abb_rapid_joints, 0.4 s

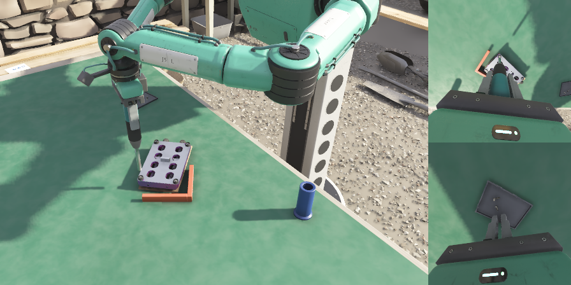R joints 35 63 -56 114 -117 83 -96, 463 -352 791, 0 0 -100, 62 78 0, 8. L joints 84 24 -83 81 84 -94 -133, 664 94 983, -1 0 -100, -16 -99 0, 34. Torso joints 645. Base. Camera 975 887 1527, -46 -66 -59, -82 57 0
T_ROB_R: MoveAbsJ [34.7,63.4,-55.9,114.4,-117.2,83.5,-96.3], vmax, fine, tool0;
T_ROB_R: g_MoveTo 8.1;
T_ROB_L: MoveAbsJ [84.4,23.9,-83.0,81.4,84.1,-93.7,-132.6], vmax, fine, tool0;
T_ROB_L: g_MoveTo 33.6;
Set_torso [645.5];
Set_base [0.0,0.0,0.0];

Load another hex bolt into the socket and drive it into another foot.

T_ROB_R: MoveAbsJ [34.0,63.7,-56.4,115.4,-118.0,82.8,-96.6], vmax, fine, tool0;
T_ROB_R: g_MoveTo 9.0;
T_ROB_L: MoveAbsJ [84.6,23.7,-83.1,81.4,84.0,-94.0,-132.5], vmax, fine, tool0;
T_ROB_L: g_MoveTo 24.2;
Set_base [0.1,-0.1,0.0];
